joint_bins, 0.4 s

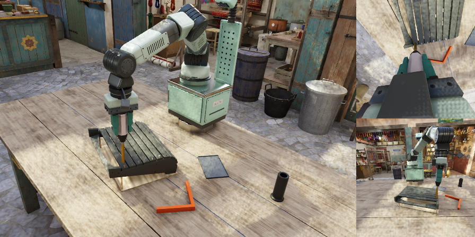R joints -39 55 -40 67 32 70 107, 572 171 258, 0 -3 -100, -96 26 -1, 35. Camera 998 838 713, -63 -62 -47, -71 70 5

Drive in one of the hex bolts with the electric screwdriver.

128 129 128 127 128 128 129 0
